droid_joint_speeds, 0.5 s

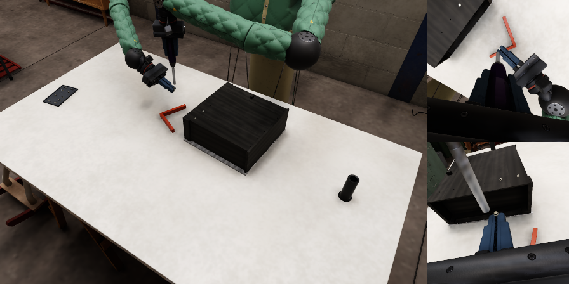R joints 57 60 -80 112 -48 37 -76, 659 -135 921, 1 91 -40, 100 -1 0, 2. L joints 84 18 -81 108 86 -99 -65, 648 -126 1094, 0 0 -100, 43 -90 0, 27. Torso joints 735. Base. Camera 1524 628 1758, -59 -38 -71, -54 84 0

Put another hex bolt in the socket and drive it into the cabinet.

[0.00, 0.00, 0.00, 0.00, 0.00, 0.00, 0.00, 1.00, -0.02, 0.01, -0.02, -0.03, -0.03, 0.02, -0.04, 0.84, 0.000, 0.000, 0.000, 0.000]
